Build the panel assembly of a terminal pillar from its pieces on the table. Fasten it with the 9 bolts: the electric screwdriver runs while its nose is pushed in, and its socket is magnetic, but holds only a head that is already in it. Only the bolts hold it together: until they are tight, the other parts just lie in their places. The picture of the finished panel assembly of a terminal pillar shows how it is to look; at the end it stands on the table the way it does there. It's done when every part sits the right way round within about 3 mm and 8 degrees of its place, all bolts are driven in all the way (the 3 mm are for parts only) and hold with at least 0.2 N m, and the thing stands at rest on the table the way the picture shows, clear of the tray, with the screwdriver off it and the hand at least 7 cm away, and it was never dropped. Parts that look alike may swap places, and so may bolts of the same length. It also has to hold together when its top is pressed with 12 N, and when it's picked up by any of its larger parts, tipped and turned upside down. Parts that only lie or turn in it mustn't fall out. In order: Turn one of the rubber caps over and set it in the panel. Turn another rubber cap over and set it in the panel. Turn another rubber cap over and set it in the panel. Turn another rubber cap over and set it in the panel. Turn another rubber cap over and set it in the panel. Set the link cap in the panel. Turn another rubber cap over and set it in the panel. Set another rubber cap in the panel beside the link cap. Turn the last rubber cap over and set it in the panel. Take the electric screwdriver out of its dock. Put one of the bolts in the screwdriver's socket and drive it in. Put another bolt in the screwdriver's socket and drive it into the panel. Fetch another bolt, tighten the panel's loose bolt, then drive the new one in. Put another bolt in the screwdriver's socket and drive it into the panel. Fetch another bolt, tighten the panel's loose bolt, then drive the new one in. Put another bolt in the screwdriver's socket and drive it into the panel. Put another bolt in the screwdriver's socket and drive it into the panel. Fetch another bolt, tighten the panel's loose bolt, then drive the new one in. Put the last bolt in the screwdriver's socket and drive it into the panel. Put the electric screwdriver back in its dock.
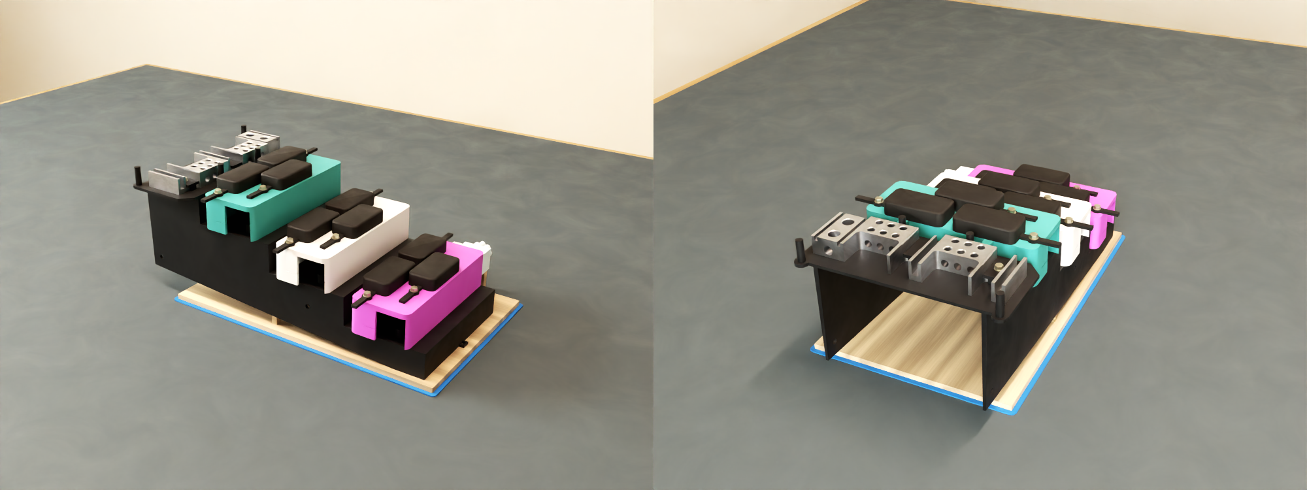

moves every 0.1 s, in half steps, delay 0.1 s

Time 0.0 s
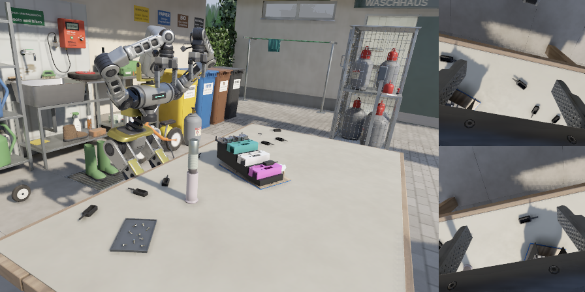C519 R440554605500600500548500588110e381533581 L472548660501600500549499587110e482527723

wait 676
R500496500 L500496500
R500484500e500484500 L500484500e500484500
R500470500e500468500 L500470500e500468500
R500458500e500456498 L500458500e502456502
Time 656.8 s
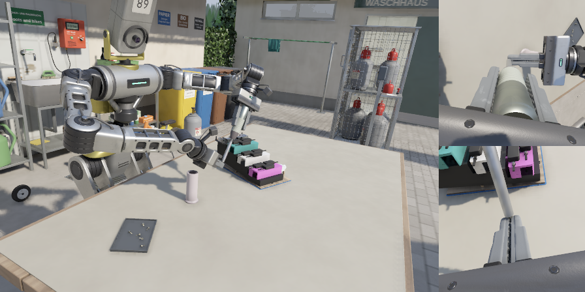C519 R509608506558557558571501429001e415565439 L522574516478586454422456455034e514548607

hold
L496504499
hold
L494504499
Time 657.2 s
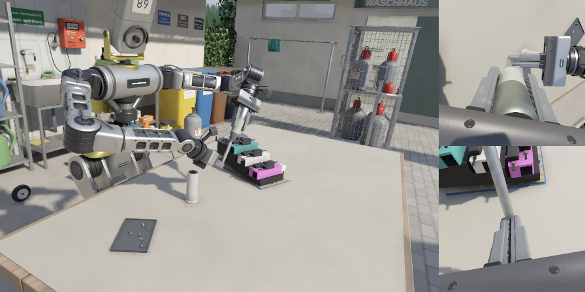C519 R509608506558558558571501429001e415565439 L522575516478586454422456455034e514548607

L495504497
L497502496
L500494500
L501486504
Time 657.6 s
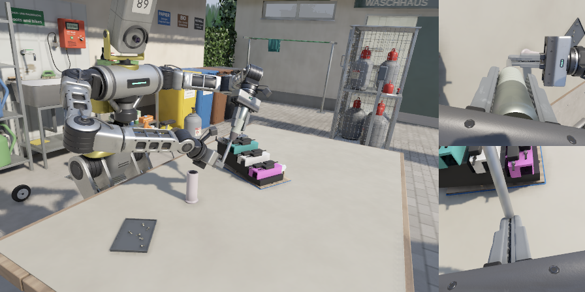C519 R509608506558558558571501429001e415565439 L522575516478586455422457454034e514548607

L501488504
hold
hold
hold
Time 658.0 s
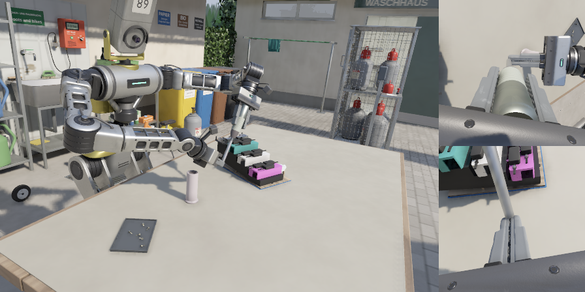C519 R509607507558556559571501429001e415565439 L522573516479586454422457455034e514547607

hold
hold
hold
hold
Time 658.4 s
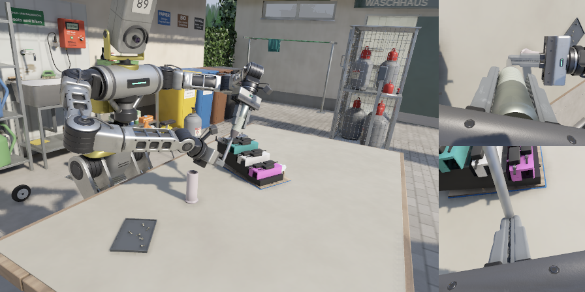C519 R509607507558556559571501429001e415565439 L522573516479586454422457455034e514547607

hold
hold
hold
hold
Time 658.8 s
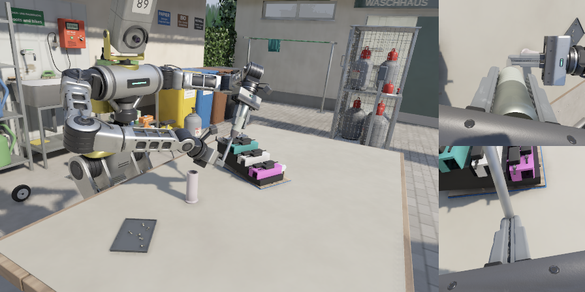C519 R509607507558556559571501429001e415565439 L522573516479586455422457455034e514547607

hold
hold
hold
hold
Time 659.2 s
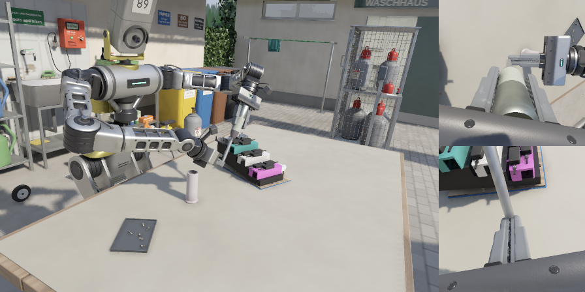C519 R509607507558556559571501429001e415565439 L522573516479586455422457455034e514547607

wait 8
R500502502500500500515
R500502502500500500511
hold
hold
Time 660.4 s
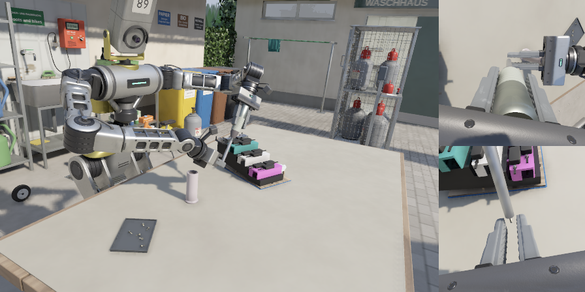C519 R509607507558556559571501429012e415565439 L522573516478586454422456455034e514547607

hold
R497496494 L503492504
R492490489 L506482509
R489488486496498499500 L508480513
R487492486489496498500 L511484514504500497500
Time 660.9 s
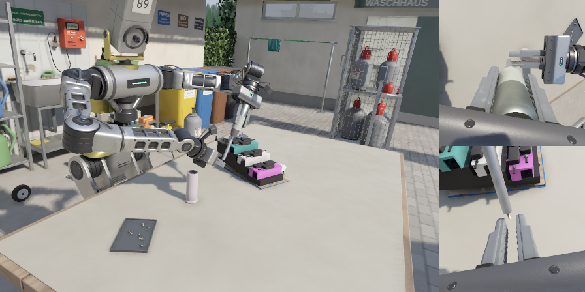C519 R509606506558556559571501429012e414565439 L522572517478586454422456455034e514547608

R480490477483492495500 L519488525509500492500
R470486467474486491500 L527490538512500486500
R459482455463482488500 L537494558519500480500
R453478444457478489500 L548496575524500475500
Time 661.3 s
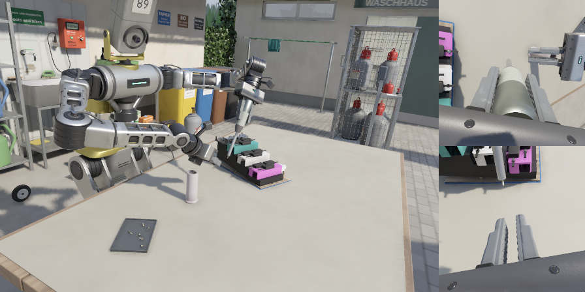C519 R504604500557561555575488435012e410561436 L527569523483590459420464453034e513544610

R448478436455474490500e453454478 L551504578526500473500e494474532
R445480435453472490500 L544512573526500475500
R445486435454470492500 L531514559521500480500
R447494434454468494500 L522514541516500487500
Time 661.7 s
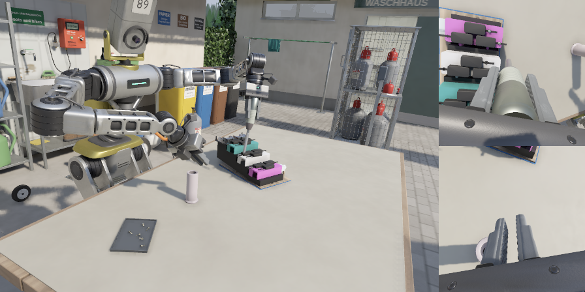C519 R493599487554573542583463458012e399552431 L537570539502597477415489448034e512539616

R448500436457468496500 L512516522509502492500
R450502436457468496500 L505514507503500495500
R450506438457466498500 L500508502
R450512438457466500500 L498502500
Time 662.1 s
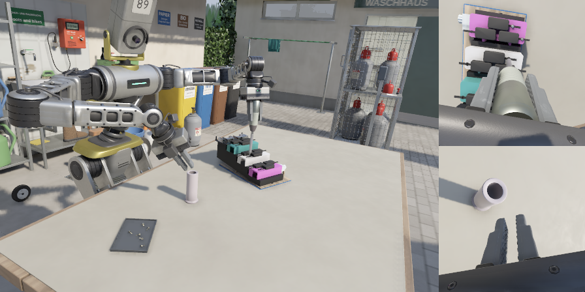C519 R481599473549582528587450494012e388547429 L540574545509598485415499448034e511540619

R451520434458466502500
R453526429458464504500e462490501
R451530432458462506500
R452534436458464506500
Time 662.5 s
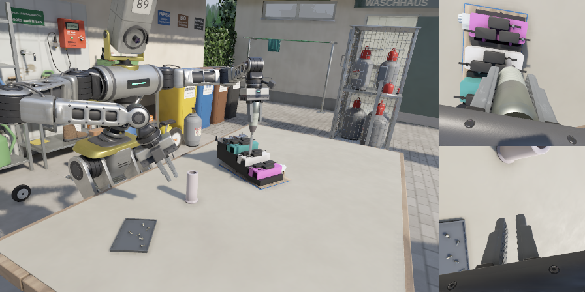C519 R471603458543589513583455533012e379546429 L540574545509598485415500448034e511540619

R450544438461464509500
R450550436461462511500
R450552436463464511500
R452554438466466512500
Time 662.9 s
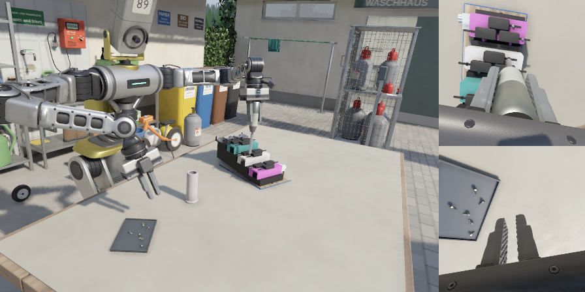C519 R460612444537593496570475567012e371546430 L540574545509598485415499448034e511540619

R460548448472470511500
R469540463479478510500
R478530478487488506500
R490522490492494503500
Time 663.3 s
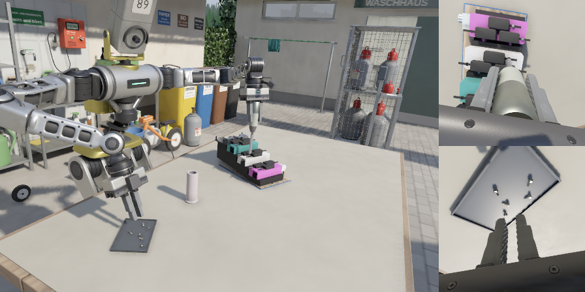C519 R451623432531594484554496584012e366548431 L540574545509598485415499448034e511540619

R498512498496496501500
hold
R498500500
hold
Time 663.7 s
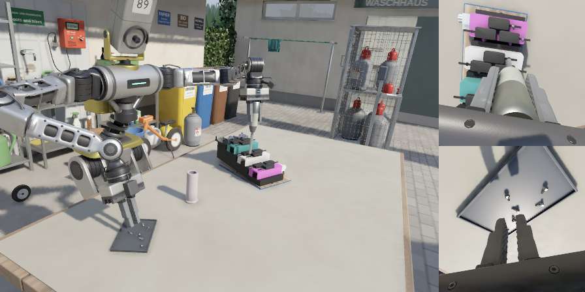C519 R449626431531593482551500586012e366549431 L540574545509598485415499448034e511540619

R500500500
hold
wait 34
R500504502 L502498498
R498510502
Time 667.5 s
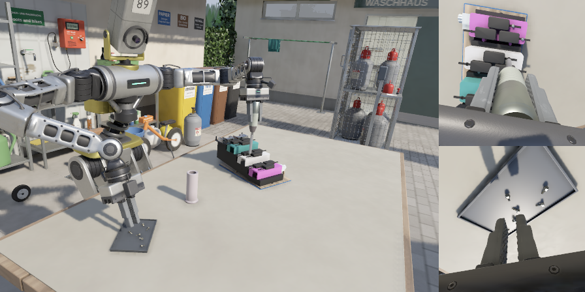C519 R449626431531593482551500586012e366549431 L540574545509598485415499448034e511540619

R498516502 L502500498
R498520502500498500500 L502500498
R500522502
R498520500500498500500 L500500500
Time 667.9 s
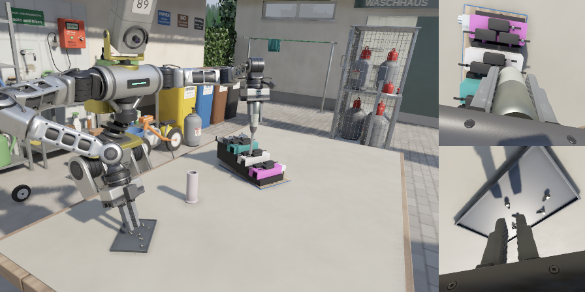C519 R449630432531593482551500586012e367549431 L541575544509598485415499448034e512540618

R500514500 L500502500
R500510500
R500510500 L500500500
R500510500 L498502500
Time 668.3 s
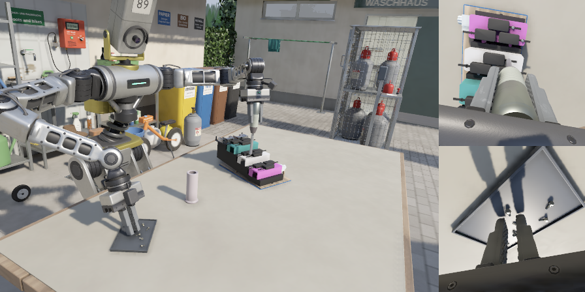C519 R449633431531593482550500587012e368550431 L541575544509598485415499448034e512540618

R500506498 L498504500
R500504498 L500506500
L500506500
L500506500
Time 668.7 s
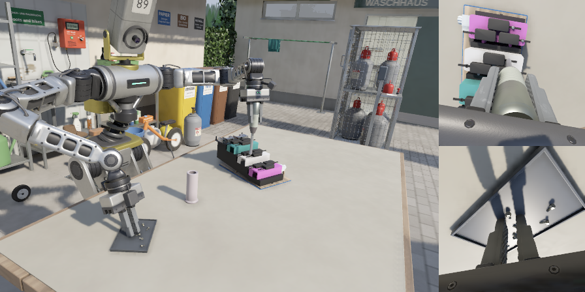C519 R449634432531593482550500587012e368551431 L540575544509598484415500448034e512540618

hold
hold
hold
hold
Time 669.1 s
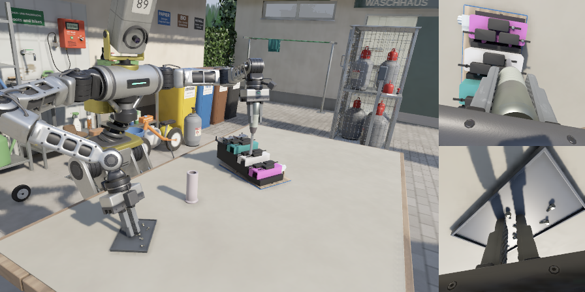C519 R449634432531593482550500587012e368551431 L540575544509598484415500448034e512540618

hold
hold
hold
hold
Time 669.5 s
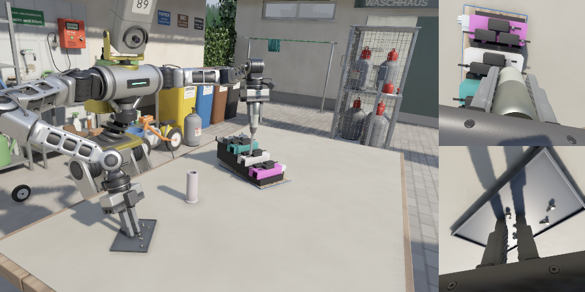C519 R449634432531593482550500587012e368551431 L540575544509598484415500448034e512540618

hold
hold
hold
hold
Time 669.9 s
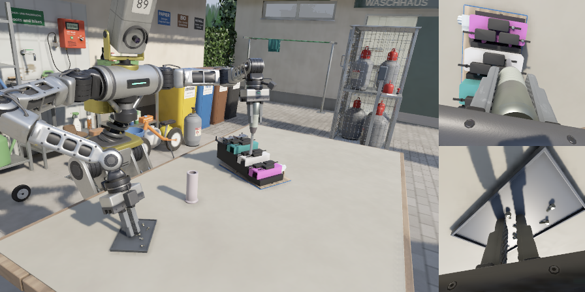C519 R449634432531593482550500587012e368551431 L540575544509598484415500448034e512540618

hold
hold
L500502500
R498502498 L500498500
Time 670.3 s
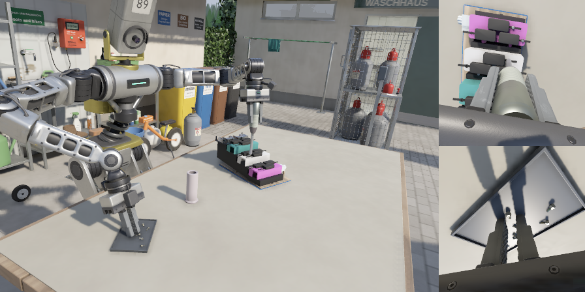C519 R449634432531593482550500587012e368551431 L540575544509598484415500448034e512540618

R498502498500498500500 L500496500
L498496500
R498502498500500500495
L500498500
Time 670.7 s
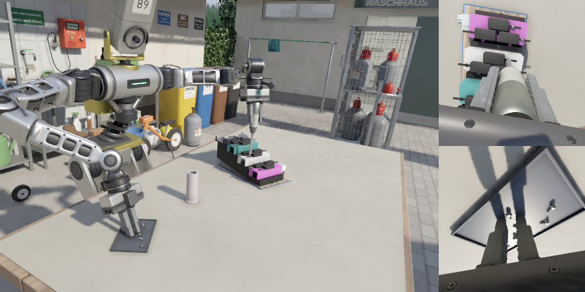C519 R449634431531593482549500587010e368551431 L540575545509598485415499448034e512540618

hold
L500500500
L500502500
L500504500
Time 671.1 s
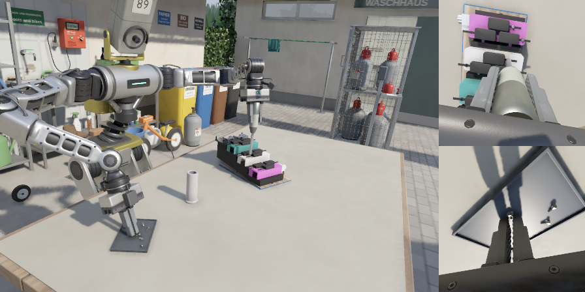C519 R449634431531593482550500587005e368551431 L540575545509598485415499448034e512540618

L500506500
R498500502
hold
R496498503500500502500
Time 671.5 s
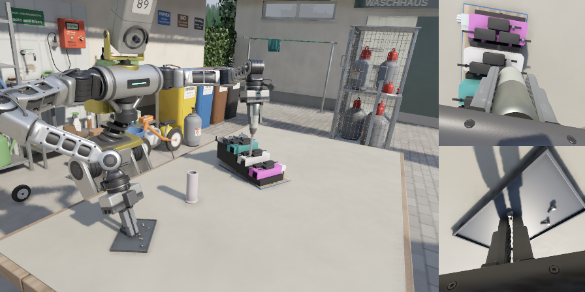C519 R449634431531593482550500587005e368551431 L540576545509598485415499448034e512541619

R494500503503500508500e508492499
R496502503509500515500
R496504503512500520500
R494504503512500522500
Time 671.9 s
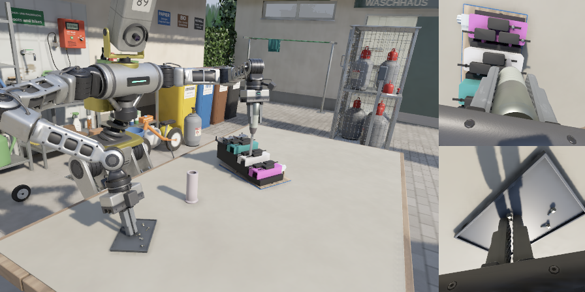C519 R448634432524596486550500587005e370550431 L540576545509598485415499448034e512539619

R492502503513500524500
R491502506515500524500
R494502503511500518500
R498502500
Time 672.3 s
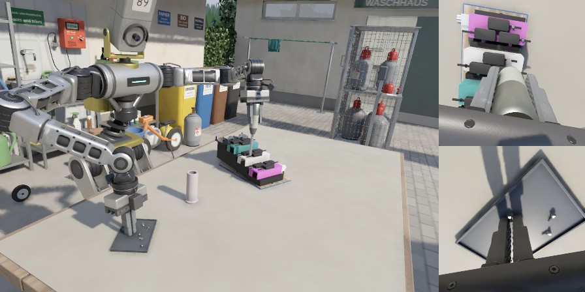C519 R446634433506600496549500587005e376550430 L540576545509598485415499448034e512540619

R500502500
hold
hold
R500502500500500500495
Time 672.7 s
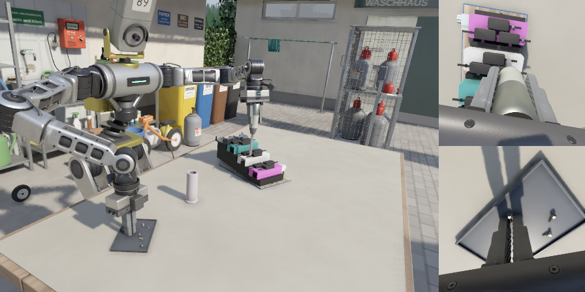C519 R446634433504600497549500587005e378550429 L540576545509598485415499448034e512540619

hold
hold
hold
hold
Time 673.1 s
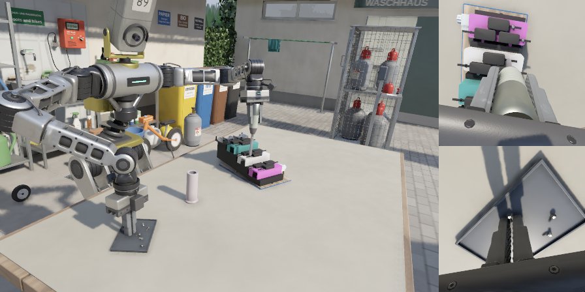C519 R446634433504600497549500587005e378550429 L540576545509598485415499448034e512540619

hold
hold
hold
hold
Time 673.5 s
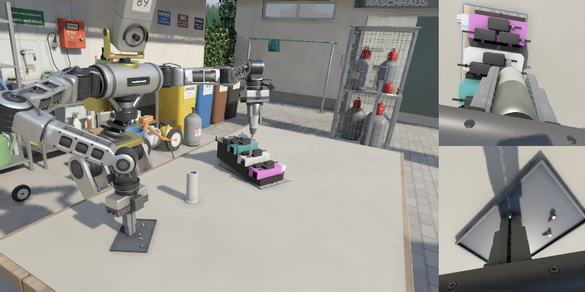C519 R446634433504600497549500587001e378550429 L540576545509598485415499448034e512540619

hold
hold
hold
hold
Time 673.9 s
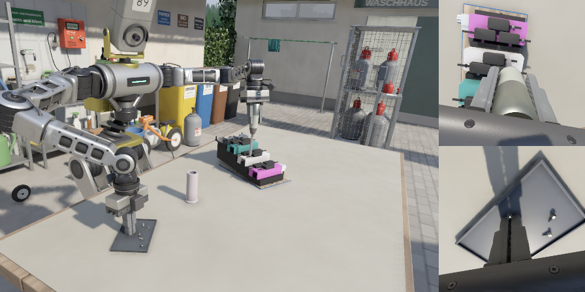C519 R446634433504600497549500587001e378550429 L540576545509598485415499448034e512540619

hold
hold
hold
hold
